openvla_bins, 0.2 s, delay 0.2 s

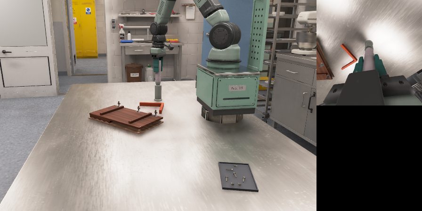R -1 -204 1582, -2 95 30, 49 -25 83, 32. Camera 443, 0 -96 -29

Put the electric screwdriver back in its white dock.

128 129 129 128 128 128 0
